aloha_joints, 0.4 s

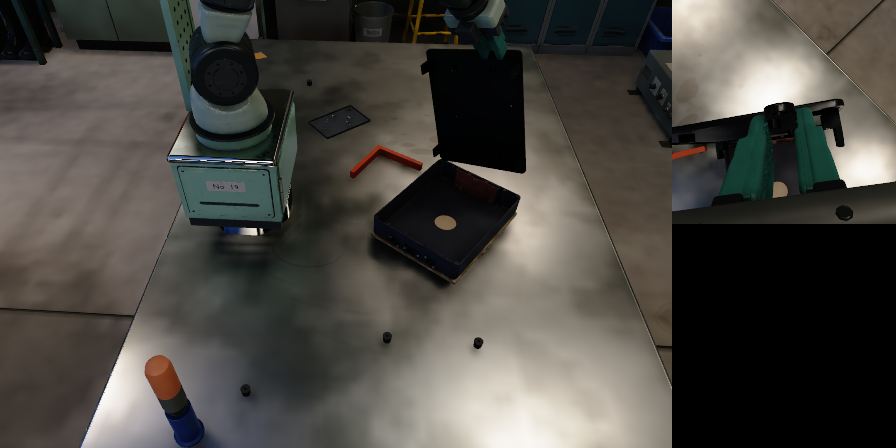R joints -17 12 -13 119 54 23 81, 495 77 366, 52 32 -79, 77 -58 27, 21. Camera 266 -872 831, -5 70 -71, 100 7 -1
[-0.303, 0.215, -0.234, 2.082, 0.951, 0.400, 1.407, 0.23]

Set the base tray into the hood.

[-0.226, 0.319, -0.259, 1.953, 0.951, 0.579, 1.418, 0.00]
